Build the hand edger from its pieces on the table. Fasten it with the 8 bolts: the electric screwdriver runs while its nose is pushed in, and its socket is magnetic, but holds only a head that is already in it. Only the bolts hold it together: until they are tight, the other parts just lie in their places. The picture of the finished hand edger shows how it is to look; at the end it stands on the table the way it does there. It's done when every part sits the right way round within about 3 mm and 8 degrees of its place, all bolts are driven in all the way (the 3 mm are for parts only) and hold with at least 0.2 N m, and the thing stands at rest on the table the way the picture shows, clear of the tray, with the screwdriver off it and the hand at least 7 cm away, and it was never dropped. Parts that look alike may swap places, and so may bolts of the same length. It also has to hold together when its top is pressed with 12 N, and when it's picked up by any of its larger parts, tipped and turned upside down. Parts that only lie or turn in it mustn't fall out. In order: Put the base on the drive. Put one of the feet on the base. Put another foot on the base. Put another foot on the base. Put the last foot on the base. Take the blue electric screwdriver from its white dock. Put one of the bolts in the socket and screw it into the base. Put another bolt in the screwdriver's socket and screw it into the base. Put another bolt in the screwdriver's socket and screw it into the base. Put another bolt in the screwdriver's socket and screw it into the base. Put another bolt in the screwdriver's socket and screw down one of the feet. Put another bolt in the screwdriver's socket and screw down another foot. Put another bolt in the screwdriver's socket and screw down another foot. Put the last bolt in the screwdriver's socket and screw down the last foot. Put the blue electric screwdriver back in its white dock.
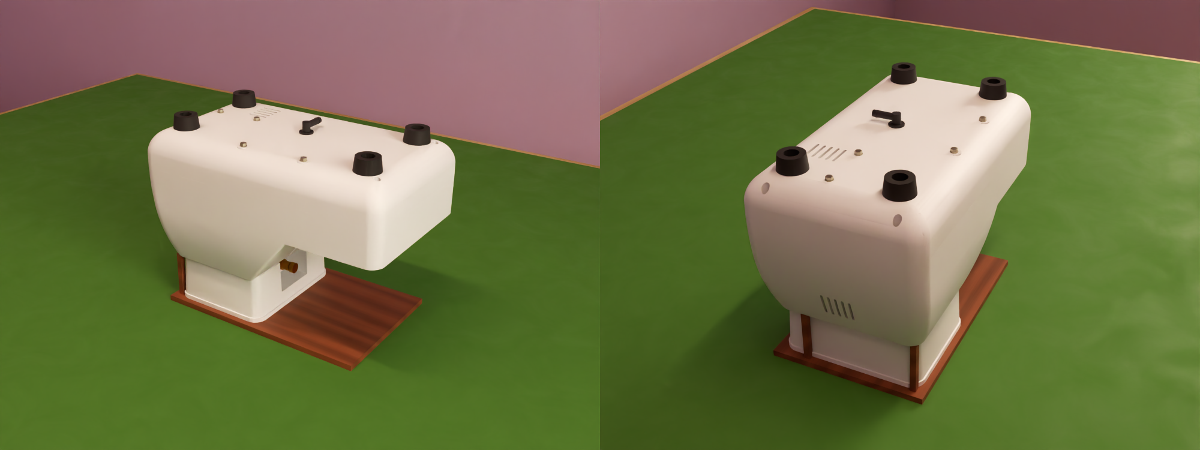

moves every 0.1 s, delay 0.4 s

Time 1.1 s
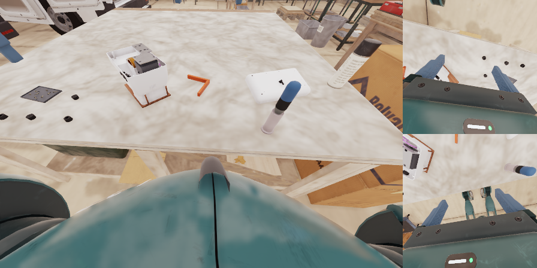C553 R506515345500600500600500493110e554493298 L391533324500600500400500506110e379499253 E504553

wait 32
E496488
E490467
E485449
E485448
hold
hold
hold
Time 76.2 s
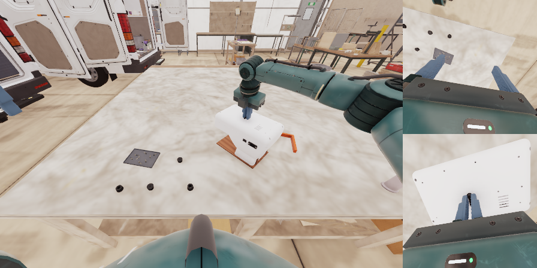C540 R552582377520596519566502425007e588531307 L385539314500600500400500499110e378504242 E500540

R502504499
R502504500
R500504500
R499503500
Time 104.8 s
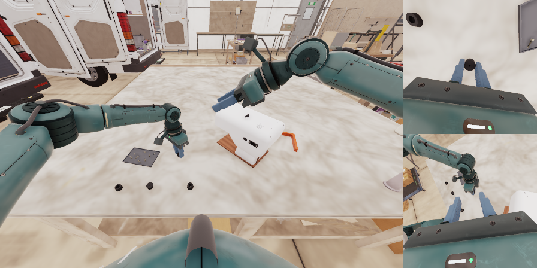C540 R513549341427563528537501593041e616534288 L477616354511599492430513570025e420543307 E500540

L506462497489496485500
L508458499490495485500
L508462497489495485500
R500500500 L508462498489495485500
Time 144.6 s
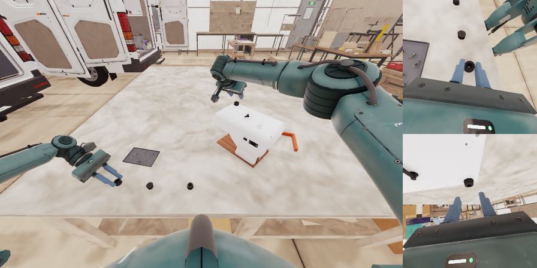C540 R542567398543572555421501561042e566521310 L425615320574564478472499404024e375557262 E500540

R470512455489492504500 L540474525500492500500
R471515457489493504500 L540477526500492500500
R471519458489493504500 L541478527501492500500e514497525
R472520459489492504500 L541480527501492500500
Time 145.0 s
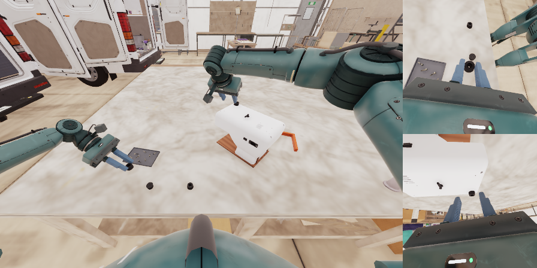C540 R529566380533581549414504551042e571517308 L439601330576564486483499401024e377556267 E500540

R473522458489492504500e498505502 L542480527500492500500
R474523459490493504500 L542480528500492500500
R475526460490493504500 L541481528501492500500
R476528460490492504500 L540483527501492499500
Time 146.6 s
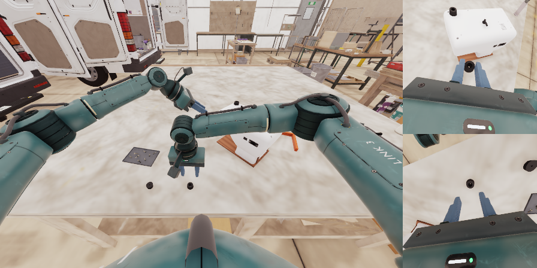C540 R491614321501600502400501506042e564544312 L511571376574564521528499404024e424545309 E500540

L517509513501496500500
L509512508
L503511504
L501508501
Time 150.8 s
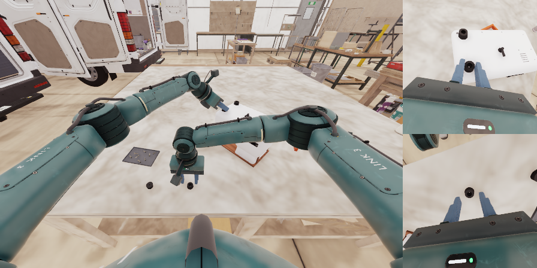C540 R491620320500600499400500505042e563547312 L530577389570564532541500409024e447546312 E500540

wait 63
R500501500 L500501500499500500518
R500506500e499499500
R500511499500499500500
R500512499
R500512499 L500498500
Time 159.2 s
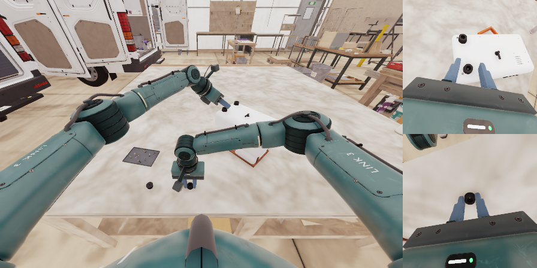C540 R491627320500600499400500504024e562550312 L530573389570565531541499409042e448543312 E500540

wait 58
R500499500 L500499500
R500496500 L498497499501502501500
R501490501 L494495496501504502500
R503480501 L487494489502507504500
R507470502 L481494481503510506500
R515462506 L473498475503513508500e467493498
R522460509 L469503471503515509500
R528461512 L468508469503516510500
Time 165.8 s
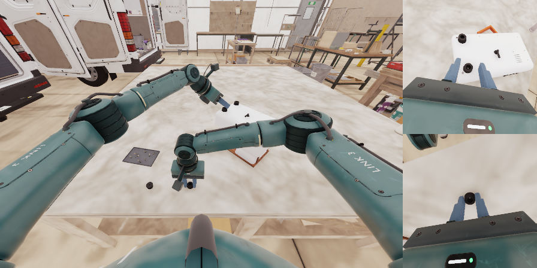C540 R492623320500600499400500504024e563548312 L527571387569566528536502407042e444542312 E500540

R532463513500500500500 L467511469503516510500
R536464515 L467511469503517510500
R538466515 L467512469503517510500
R539469515 L468513470503517510500e472498490
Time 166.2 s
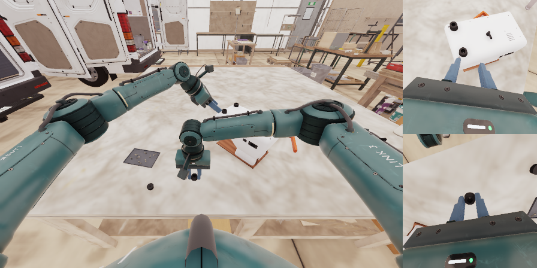C540 R499611323500600499400500504024e573540311 L517574377566572519518509402042e430543310 E500540

R540471516e530487486 L468515471504516510500
R540473517 L468515472504516510500
R541473518 L467515473503516510500
R543476518 L466517472503517510500
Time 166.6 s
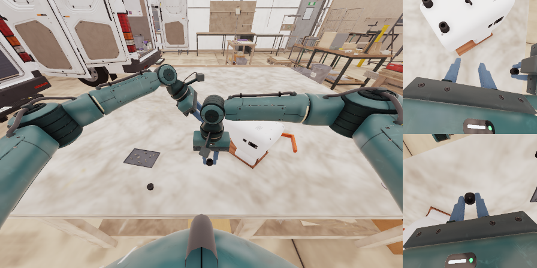C540 R514595329499600500400499504024e588534307 L503578364558581509493516402042e417543306 E500540

R543477518 L467518472503517510500
R544478519e520492485 L467519471503516510500
R545481519 L467519472503516510500
R544485518 L468518473503516510500
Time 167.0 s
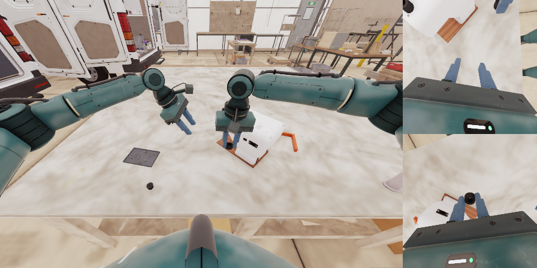C540 R532583337499600500400499504024e599528300 L489583352547588501468519407042e406542301 E500540

R539490517 L469518474504516510500e482498486
R534497515e509500492 L469521474504516510500
R526504511 L470523475503516510500
R515508506 L471525476503516510500
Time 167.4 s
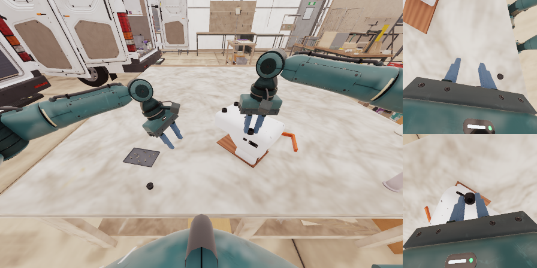C540 R551574345499600499400499504024e607526295 L475591340534594496444517419042e397543295 E500540

R507512503 L472529477503516510500
R502509501 L475531480503516510500
R500506500 L479532483503515509500
L485532488503512507500
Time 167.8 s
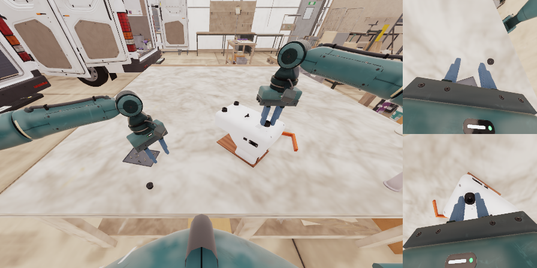C540 R564573350499600500400499504024e610527292 L462600329518598496424511436042e389543288 E500540

L491529492502509506500
L496520497501505503500
L499512500501502501500
L499505501
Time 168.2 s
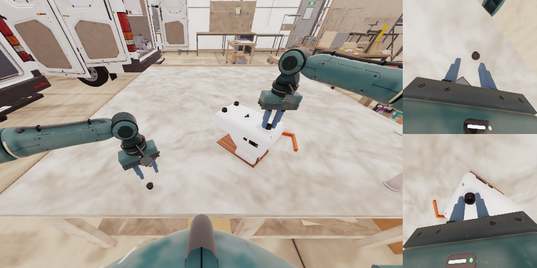C540 R565576351500600500400500504024e611528292 L452613321504600498411503455042e386547284 E500540

L500502500
hold
hold
hold
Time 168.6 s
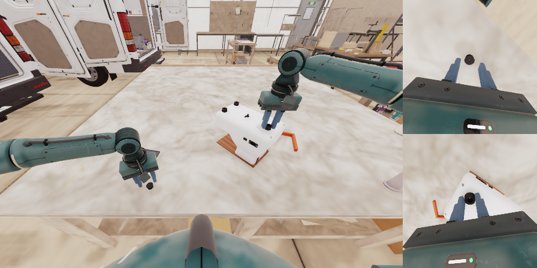C540 R565576351500600500400500504024e611528292 L450621319500600500408500461042e386549284 E500540

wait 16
R500502500
R500504499
R501506499
R501506499
R500505500
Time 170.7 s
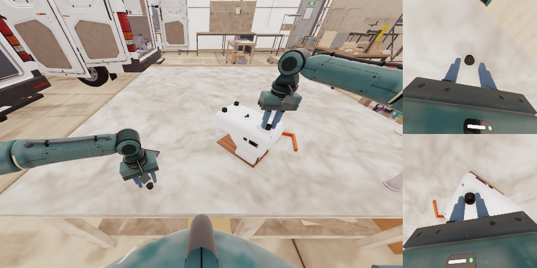C540 R565576351500600500400500504024e611528292 L450621319500600500408500461042e386549284 E500540

R500504501
R500503501
R500502500
R499502500
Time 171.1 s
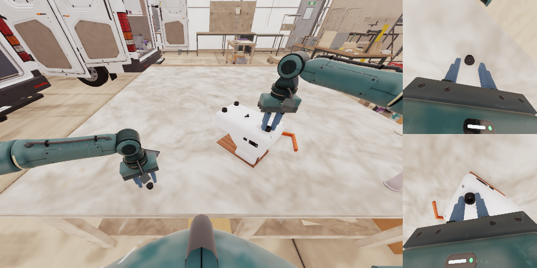C540 R565579350500600500400500504024e611529292 L450621319500600500408500461042e386549284 E500540

R500501500
hold
hold
hold
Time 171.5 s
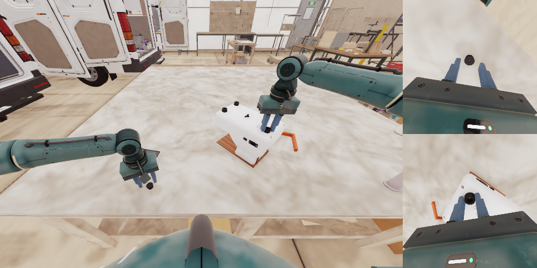C540 R565580350500600500400500504024e611530292 L450621319500600500408500461042e386549284 E500540

hold
hold
hold
hold
hold
hold
hold
hold
hold
hold
hold
hold
hold
hold
hold
hold
hold
R500501500
R500502500
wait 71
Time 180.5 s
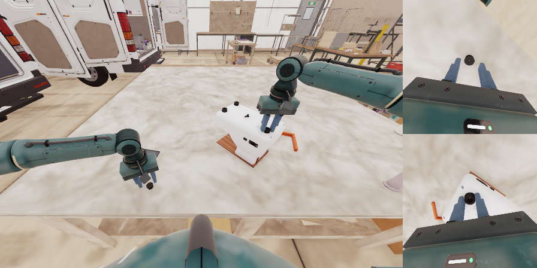C540 R565580350500600500400500504024e611530292 L450621319500600500408500461042e387549284 E500540

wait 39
R500502500500500501518 L500502500
L500507501
R500501500500500500500 L500511501
L499511501
R500497500 L499509501
R500492500 L500508501
R500489500 L501507501
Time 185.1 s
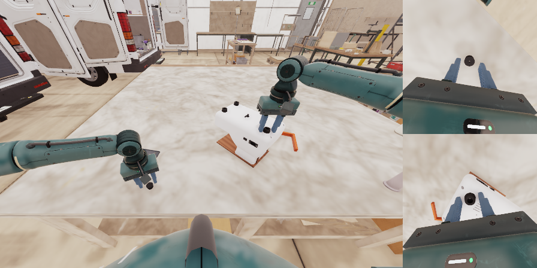C540 R565580350499600500400499504042e611530292 L450623320500600500408500461042e387550284 E500540

R500489500
R499492500
hold
hold
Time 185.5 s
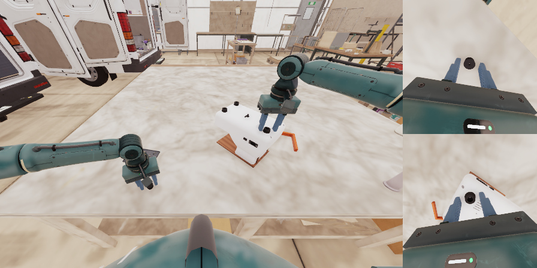C540 R565578350499600500400499504042e611529292 L450627320500600500408500461042e387552284 E500540

L500500500500499500460
L500500500500499500460
L500500500500500500464
hold
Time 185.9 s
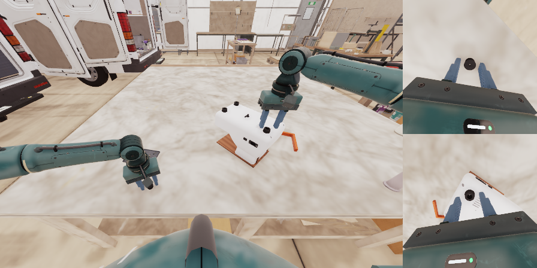C540 R564576350499600500400499504042e611528292 L450627320500600500408500461042e387552284 E500540

hold
hold
hold
hold
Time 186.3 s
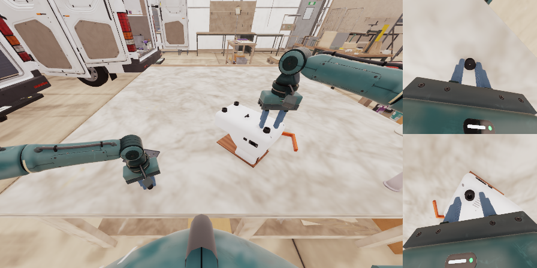C540 R564576350499600500400499504042e611528292 L450627320500600500408500460025e387552284 E500540

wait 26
R500499500
R500496500499501501500 L500497500e500495501
R498492499498502503500 L500492500501500499500
R495488498495503505500 L502486500503500497500
R491484498492505508500 L504482501505501494500
R484481497490507510500 L506479503508502490500
R479481496489508511500e489494508 L508478504510502487500
R475482495489507511500 L511478504511502486500
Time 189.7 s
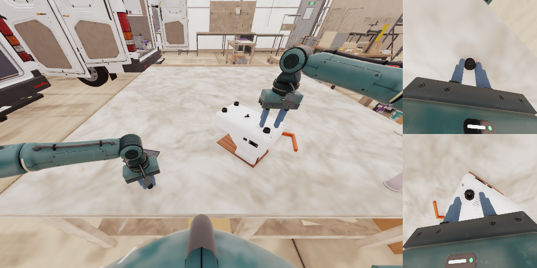C540 R564574350496600498400497506042e610528292 L450625320501600501408502460025e386550283 E500540

R474485496488507511500 L513479504512502485500
R472488496488508512500 L515480504512502485500
R471490496488508512500 L516480505512502486500
R470490496488508512500 L517480505512502486500
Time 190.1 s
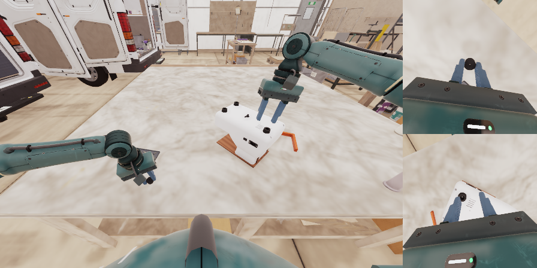C540 R557566349481597484403484517042e606526296 L453616321517598513409520464025e380548276 E500540

R470492497489508512500 L518481505512502485500
R470493496489508512500e493506505 L519481504512502485500
R471495495488508512500 L520481504512502485500
R471496495488508512500 L520481504512502485500
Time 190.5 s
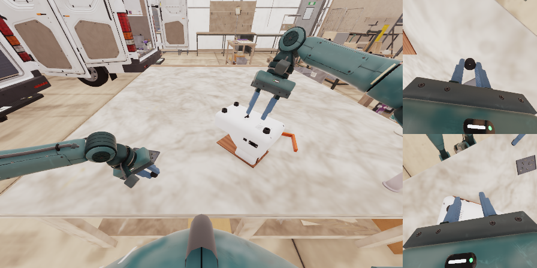C540 R545561347462588470409472532042e601529300 L460608323537588529415545472025e376548268 E500540

R470497495489508512500 L520482505512502485500
R471500494489508511500 L520482505512502486500
R472502493489507511500e501514500 L520482505512502486500
R476505492491506509500 L520483505512502485500
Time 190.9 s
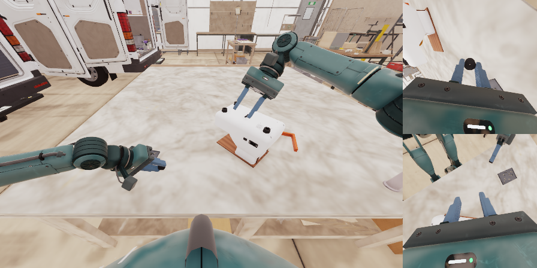C540 R532558345444574462420464548042e598532302 L468599325556571542427566485025e374549263 E500540

R480506491493505507500 L521483505512502485500
R486506493496503505500e502516499 L520483505512502486500
R492504496 L519483505512502486500e507530499
R497502498e500507500 L519484504512502485500
